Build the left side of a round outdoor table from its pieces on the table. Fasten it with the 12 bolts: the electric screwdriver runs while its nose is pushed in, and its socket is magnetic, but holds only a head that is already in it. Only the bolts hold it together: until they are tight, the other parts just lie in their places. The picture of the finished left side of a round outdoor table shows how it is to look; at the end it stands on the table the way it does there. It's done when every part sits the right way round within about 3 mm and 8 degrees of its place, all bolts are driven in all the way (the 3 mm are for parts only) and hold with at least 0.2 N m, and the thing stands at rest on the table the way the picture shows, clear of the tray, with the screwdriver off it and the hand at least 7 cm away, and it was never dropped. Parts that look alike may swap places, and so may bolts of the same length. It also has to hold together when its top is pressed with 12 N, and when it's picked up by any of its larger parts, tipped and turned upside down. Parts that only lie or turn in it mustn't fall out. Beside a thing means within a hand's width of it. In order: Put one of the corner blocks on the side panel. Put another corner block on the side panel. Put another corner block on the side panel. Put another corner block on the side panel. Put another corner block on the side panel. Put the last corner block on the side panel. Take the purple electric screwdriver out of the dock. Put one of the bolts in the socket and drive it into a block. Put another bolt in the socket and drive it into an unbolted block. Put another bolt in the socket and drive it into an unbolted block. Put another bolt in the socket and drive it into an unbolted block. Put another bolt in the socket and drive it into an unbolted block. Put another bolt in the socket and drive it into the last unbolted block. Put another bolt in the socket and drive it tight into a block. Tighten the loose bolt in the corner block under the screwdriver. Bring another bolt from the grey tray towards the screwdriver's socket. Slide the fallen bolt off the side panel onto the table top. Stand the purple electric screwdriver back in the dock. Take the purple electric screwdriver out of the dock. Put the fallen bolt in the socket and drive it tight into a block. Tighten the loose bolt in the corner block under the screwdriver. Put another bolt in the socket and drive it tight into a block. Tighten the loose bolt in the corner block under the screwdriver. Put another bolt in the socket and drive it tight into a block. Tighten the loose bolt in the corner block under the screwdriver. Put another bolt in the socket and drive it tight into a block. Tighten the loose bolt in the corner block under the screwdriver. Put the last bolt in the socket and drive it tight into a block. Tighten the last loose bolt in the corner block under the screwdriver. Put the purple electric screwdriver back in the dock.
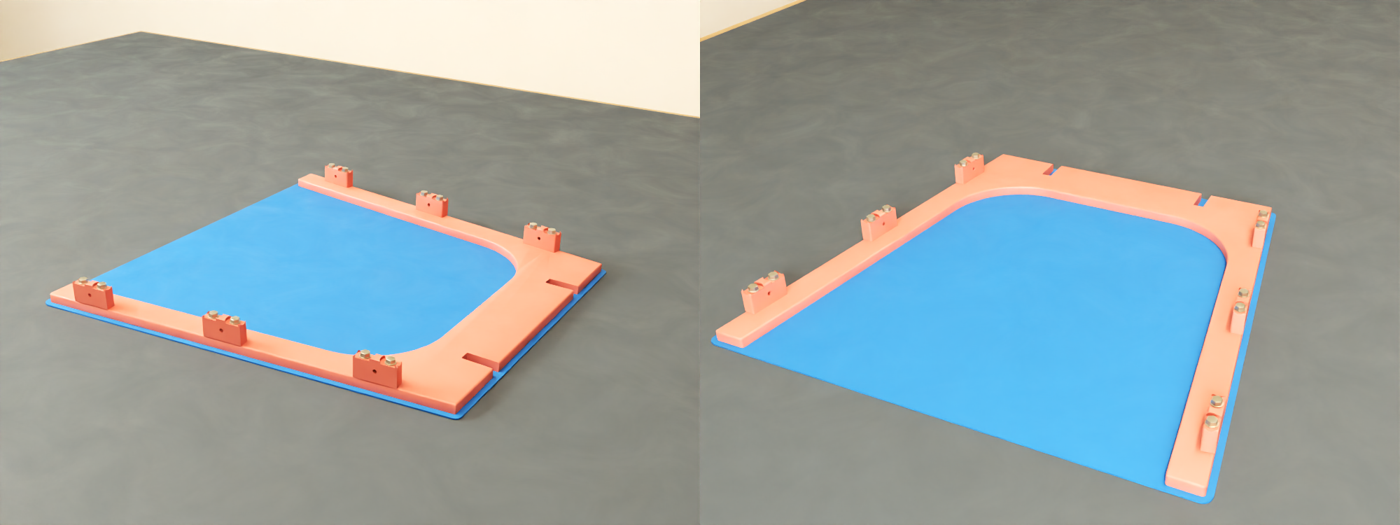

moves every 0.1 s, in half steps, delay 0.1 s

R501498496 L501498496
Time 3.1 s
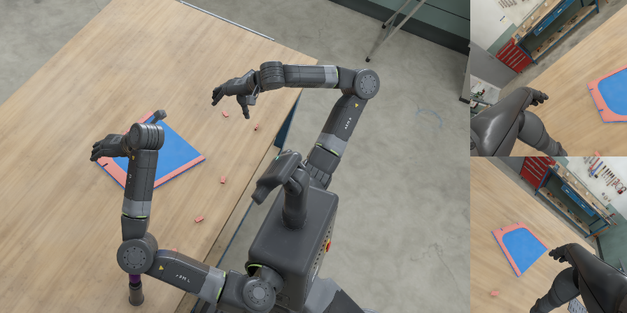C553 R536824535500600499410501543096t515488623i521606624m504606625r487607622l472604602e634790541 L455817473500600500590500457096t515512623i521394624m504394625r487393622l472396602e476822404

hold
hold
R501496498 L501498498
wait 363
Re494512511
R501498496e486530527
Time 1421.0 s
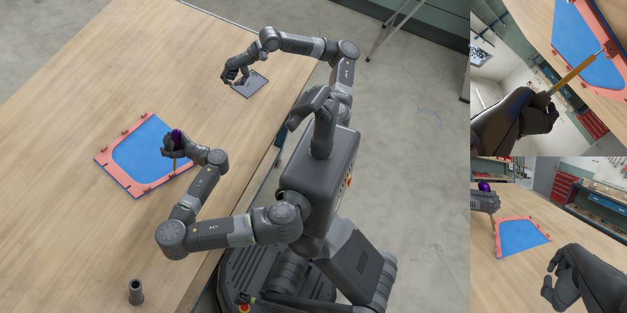C553 R542859594497594465400500509000t518536606i519558608m506544574r490540566l479539559e643832618 L479863520401509488511484402000t535437603i519465571m505466571r491470567l479471565e499856431

hold
hold
hold
L500498497
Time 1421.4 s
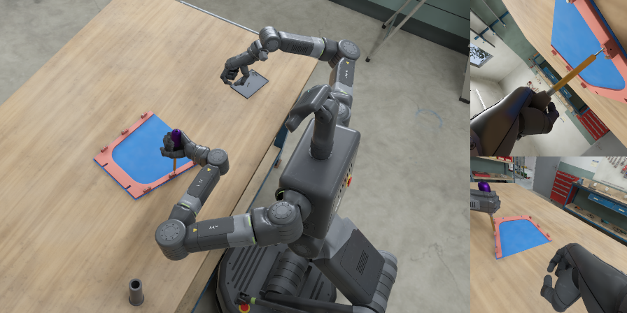C553 R541859594497594465400500509000t518536606i519558608m506544574r490540566l479539559e643832618 L479863520401509488511484402000t535438603i519465571m505466571r491470567l479471565e499856431

Ll499490483
Li502492486m500491487
L501498496r498489485
hold
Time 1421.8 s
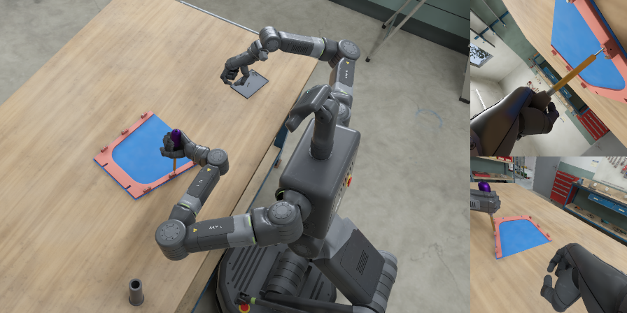C553 R542859594497594465400500509000t518536606i519558608m506544574r490540566l479539559e643832618 L479863520401509488511484402000t535438603i520465571m505466571r491470567l479471565e499856431

hold
L503498497
hold
L504496498
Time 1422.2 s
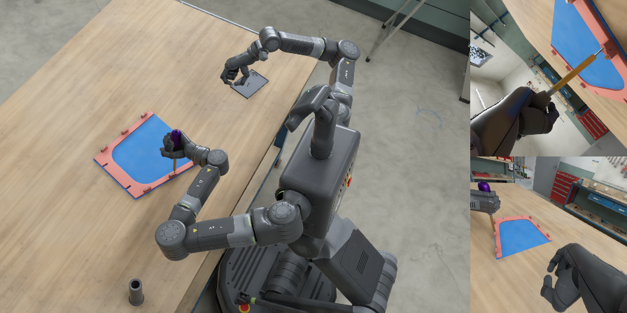C553 R542859594497594465400500509000t518536606i519558608m506544574r490540566l479539559e643832618 L479863520401509488511484402000t536438603i520465571m505466571r491470567l479471565e499856431

L503496500
L502496501
hold
L498496499l500489482
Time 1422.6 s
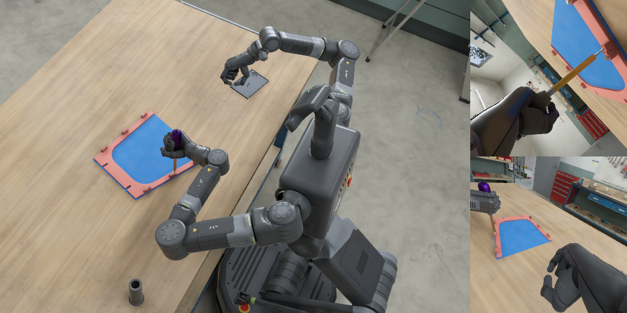C553 R541859594497594465400500509000t518536606i519558608m506544574r490540566l479539559e643832618 L479863520401509488511484402000t536438603i520465571m505466571r491470567l479471565e499856431

L500498497
L501498496
Lr499489484
Lm500491486
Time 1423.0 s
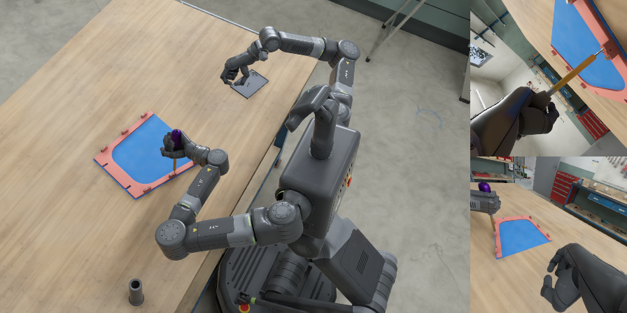C553 R541859594497594465400500509000t518536606i519558608m506544574r490540566l479539559e643832618 L479863520401509488511484402000t536438603i520465571m505466571r491470567l479471565e499856431

Li501491486
hold
hold
hold
hold
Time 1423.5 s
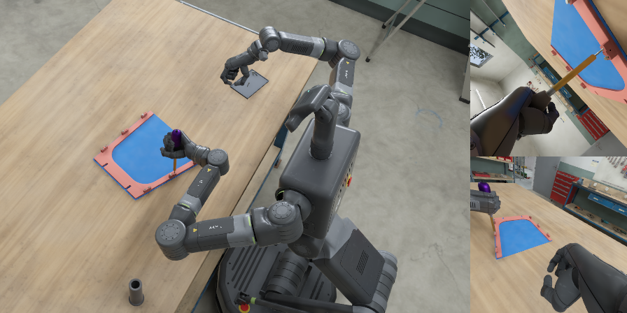C553 R541859594497594465400500509000t518536606i519558608m506544574r490540566l479539559e643832618 L479863520401509488511484402000t536438603i520465571m505466571r491470567l479471565e499856431

L500498497
hold
L500502497
Ll499490482
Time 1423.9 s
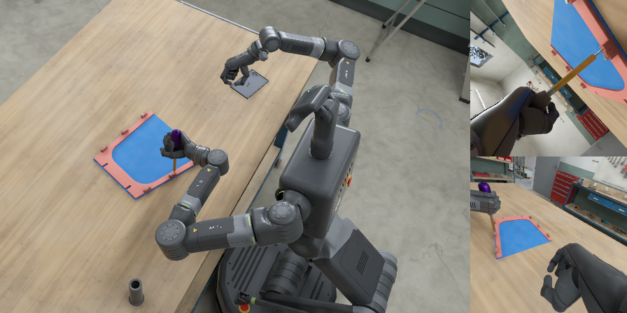C553 R542859594497594465400500509000t518536606i519558608m506544574r490540566l479539559e643832618 L479864520401509488511484402000t536438603i520465571m505466571r491470567l479471565e499856431

L503504497
L501504496
L500504497
L500502497r499489485
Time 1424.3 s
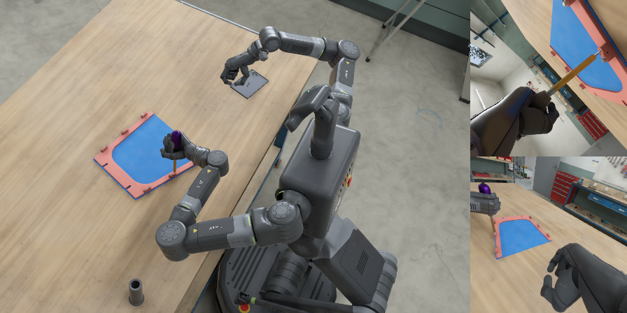C553 R542859594497594465400500509000t518536606i519558608m506544574r490540566l479539559e643832618 L479865520401509488511484402000t536438603i520465571m505466571r491470567l479471565e499857431

L501502498
L501504498
L501504498
hold
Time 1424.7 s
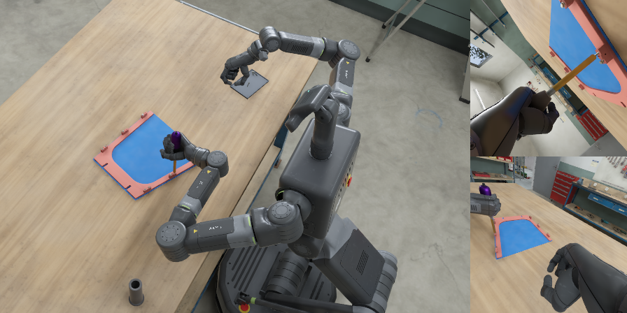C553 R542859594497594465400500509000t518536606i519558608m506544574r490540566l479539559e643832618 L479866520401509488511484402000t536438603i520465571m505466571r491470567l479471565e499857431

L501500496
L500502497
L500504497l500489482
L501496498
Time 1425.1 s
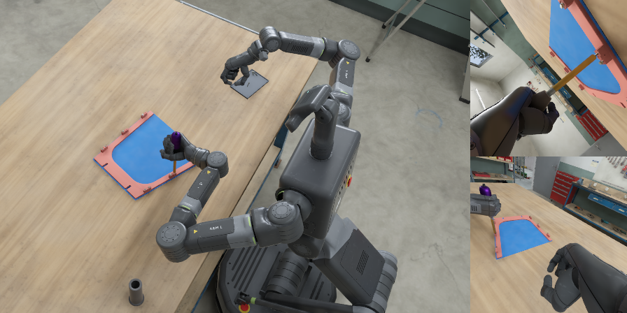C553 R542859594497594465400500509000t518536606i519558608m506544574r490540566l479539559e643832618 L479867520401510488511485402000t536438603i520465571m505466571r491470567l479471565e499858431

hold
Lm500491487
hold
hold
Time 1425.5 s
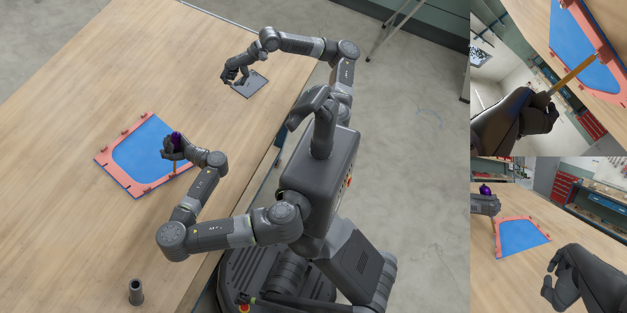C553 R541859594497594465400500509000t518536606i519558608m506544574r490540566l479539559e643832618 L479867520401510488511484402000t536438603i520465571m505466571r491470567l479471565e499858431

hold
hold
L500498497
L501502496
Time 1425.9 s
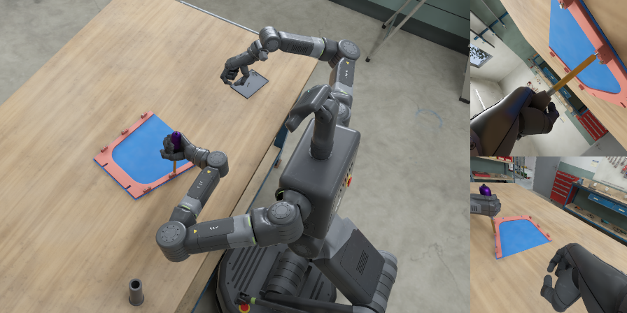C553 R541859594497594465400500509000t518536606i519558608m506544574r490540566l479539559e643832618 L479866520401509488511484402000t536438603i520465571m506466571r491470567l479471565e499858431

L501506496500500500500
L501510496499500502500
L500512497
L498510496499498502500
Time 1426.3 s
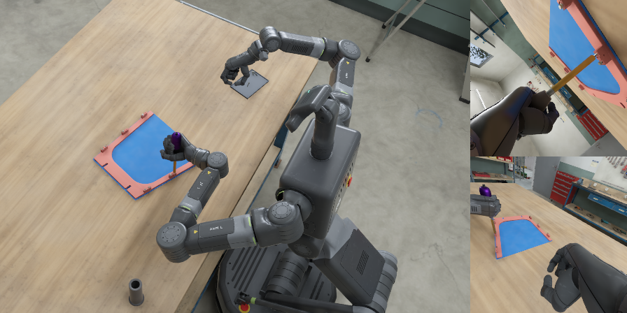C553 R542859594497594465400500509000t518536606i519558608m506544574r490540566l479539559e643832618 L479867520401509488511485402000t536438603i520465571m506466571r491470567l479471565e500858431

L498510496
L498508496
L498506496
hold
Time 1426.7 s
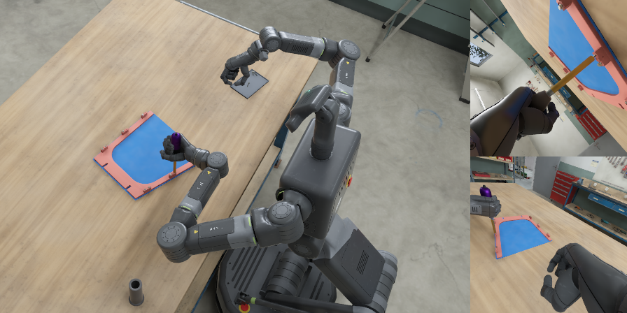C553 R542859594497594465400500509000t518536606i519558608m506544574r490540566l479539559e643832618 L479868520401510487511485402000t536438603i520465571m505466571r491470567l479471565e500859431

hold
L501504496
L502504494
Ll499490483
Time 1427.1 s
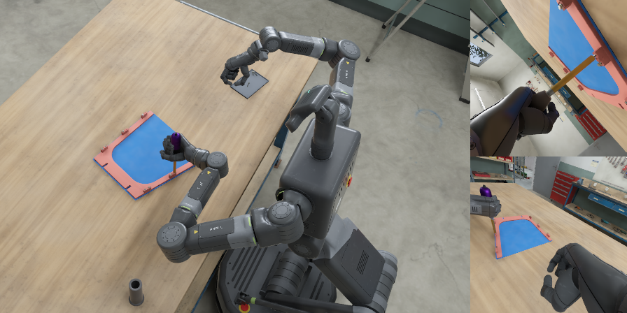C553 R542859594497594465400500509000t518536606i519558608m506544574r490540566l479539559e643832618 L479868520401510487512485402000t536438603i520465571m506466571r491470567l479471565e500859431

L503506497
hold
hold
L501504498
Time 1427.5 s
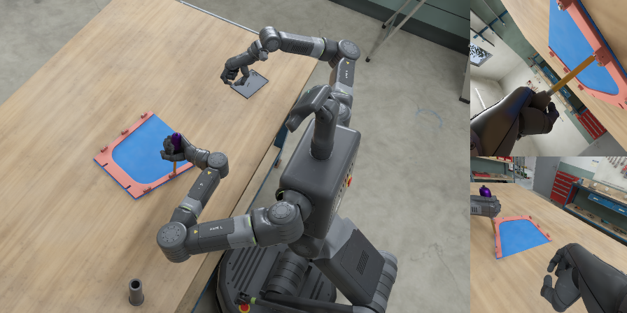C553 R542859594497594465400500509000t518536606i519558608m506544574r490540566l479539559e643832618 L479868520401509487512485402000t536438603i520465571m505466571r491470567l479471565e500859431

hold
L501504498
hold
L498504499
